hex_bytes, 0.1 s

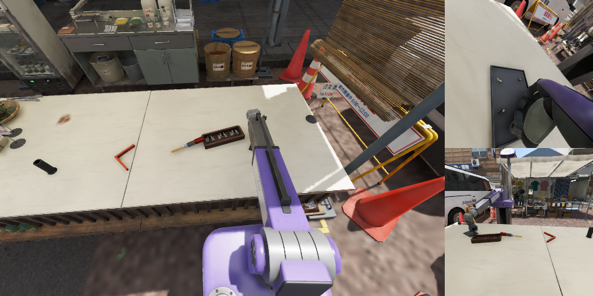R 220 893 659, -9 98 16, 44 18 -88, 0, tips 17 37 104, 19 58 103, 7 36 86, -8 32 78, -18 32 70. Base. Head -5 54. Camera 1653, 0 81 59, 100 0 0

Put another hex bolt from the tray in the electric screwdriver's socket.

8028078047827FF813FE58008167F28017EF7F3800800800800800800800800800800800800800800
